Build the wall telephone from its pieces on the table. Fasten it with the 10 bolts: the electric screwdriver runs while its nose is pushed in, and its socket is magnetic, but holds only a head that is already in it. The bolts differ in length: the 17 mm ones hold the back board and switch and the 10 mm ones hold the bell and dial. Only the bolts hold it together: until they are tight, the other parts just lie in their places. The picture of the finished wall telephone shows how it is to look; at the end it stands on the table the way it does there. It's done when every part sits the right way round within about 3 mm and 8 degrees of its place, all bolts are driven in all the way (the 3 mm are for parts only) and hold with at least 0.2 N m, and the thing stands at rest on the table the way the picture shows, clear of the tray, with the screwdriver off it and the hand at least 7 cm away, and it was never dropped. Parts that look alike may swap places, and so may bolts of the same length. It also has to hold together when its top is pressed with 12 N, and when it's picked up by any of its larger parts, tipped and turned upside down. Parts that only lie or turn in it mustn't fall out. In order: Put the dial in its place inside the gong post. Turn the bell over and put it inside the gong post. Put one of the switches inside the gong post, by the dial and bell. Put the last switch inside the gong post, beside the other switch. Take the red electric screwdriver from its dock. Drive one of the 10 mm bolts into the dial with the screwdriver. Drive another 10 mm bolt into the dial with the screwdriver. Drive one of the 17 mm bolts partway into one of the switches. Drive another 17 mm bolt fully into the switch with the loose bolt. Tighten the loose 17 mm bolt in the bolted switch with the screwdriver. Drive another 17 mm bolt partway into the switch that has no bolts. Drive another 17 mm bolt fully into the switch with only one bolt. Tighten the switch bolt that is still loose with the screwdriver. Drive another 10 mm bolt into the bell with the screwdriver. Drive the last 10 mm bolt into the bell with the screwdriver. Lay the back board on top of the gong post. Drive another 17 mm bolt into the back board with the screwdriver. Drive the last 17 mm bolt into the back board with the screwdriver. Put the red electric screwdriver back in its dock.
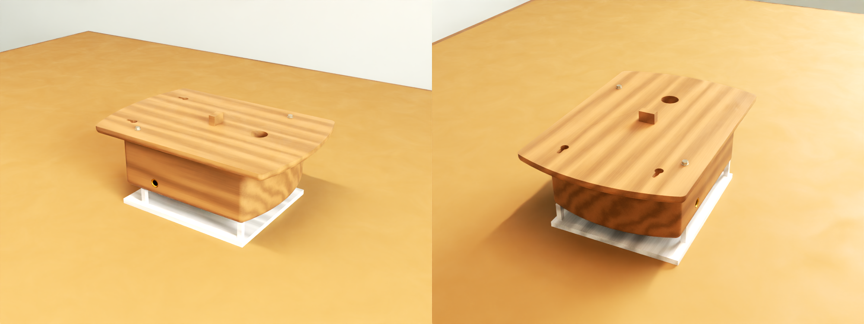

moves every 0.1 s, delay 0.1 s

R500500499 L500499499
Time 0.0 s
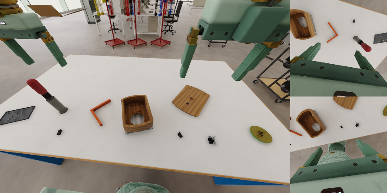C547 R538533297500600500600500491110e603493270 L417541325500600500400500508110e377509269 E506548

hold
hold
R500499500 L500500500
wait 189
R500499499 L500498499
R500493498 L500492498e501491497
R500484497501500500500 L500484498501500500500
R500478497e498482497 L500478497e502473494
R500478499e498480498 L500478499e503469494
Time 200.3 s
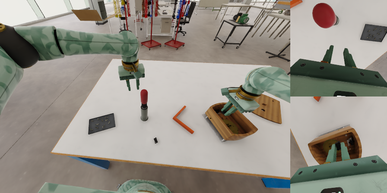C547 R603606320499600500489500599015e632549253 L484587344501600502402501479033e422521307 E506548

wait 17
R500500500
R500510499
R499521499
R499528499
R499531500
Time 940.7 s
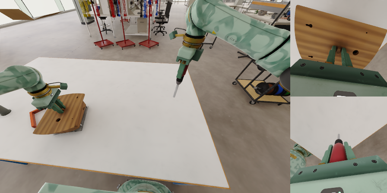C547 R541565344498600502557500582035e592529294 L389608322500600500518501402021e365540255 E506548

hold
hold
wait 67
L500494500
L500487500
L500483499
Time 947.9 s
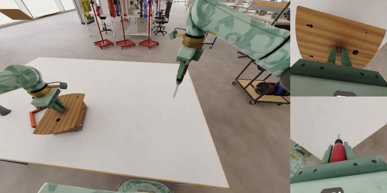C547 R541565344498600502557500582035e592529294 L389606323500600500518501402016e365540255 E506548

L500483499
L500485500
L500487500
L500491499
hold
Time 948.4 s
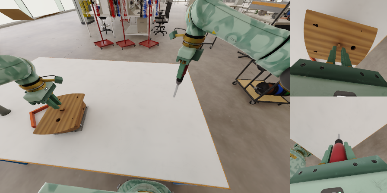C547 R541565344498600502557500582035e592529294 L389598323500600501518501402016e365539255 E506548

hold
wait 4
B500501500
B500503500
B499506500
B499509500
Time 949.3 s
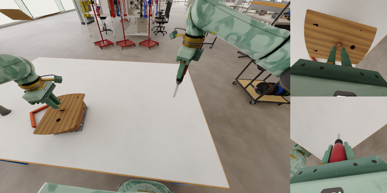C547 R541565344498600502557500582035e591529294 L389598322499600500518501402016e364539254 E505548

B499512500
B498515500
B498518500
B497521500
B497524500
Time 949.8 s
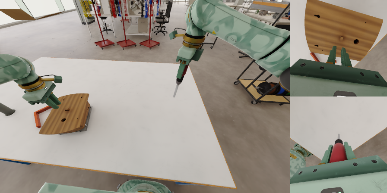C547 R541565344498600502557500582035e592529294 L389598322499600500518501402016e365539255 E505548

B497526500
B497529500
B496532500
B496534500
B496537501
